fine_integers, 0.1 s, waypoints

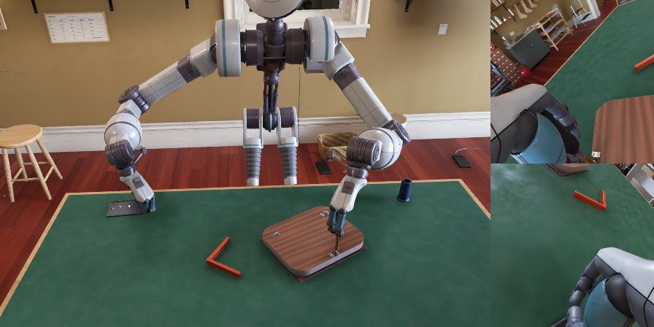R 512 -541 791, -19 -15 -97, 73 64 -24, 0, tips 24 48 133, 27 68 135, 9 56 79. L 791 156 914, 0 0 -100, -88 48 0, 22, tips 24 -37 153, 34 -79 154, 8 -80 154. Base. Camera 1793 -144 1795, -85 0 -53, 2 100 -3
51220,-54074,79097,-12388,-27493,3323,0,2387,4762,13285,2741,6774,13549,899,5601,7852,79076,15577,91391,-16023,26983,57,2172,2416,-3707,15290,3387,-7880,15439,817,-7957,15422,0,0,0

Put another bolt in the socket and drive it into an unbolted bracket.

51916,-52951,78885,-14878,-26552,2833,0,2420,5100,13123,2797,6344,13303,902,5527,7848,79084,15540,91243,-16003,27064,122,643,2474,-6307,14393,3159,-6595,15042,816,-6752,14957,-28,-3,4
